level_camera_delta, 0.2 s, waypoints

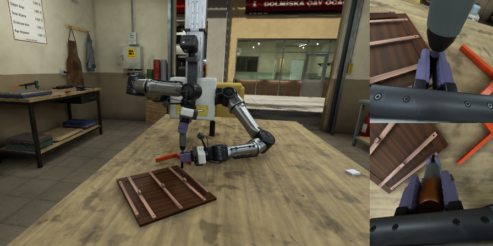R -5 264 913, -21 98 0, -1 0 100, 30. L -2 399 913, -99 14 -1, -1 0 100, 9. Base. Camera 1235, 1 25 97, 100 -2 0

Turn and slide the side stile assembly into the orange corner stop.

R500501500500500500470 L500500501500500500491
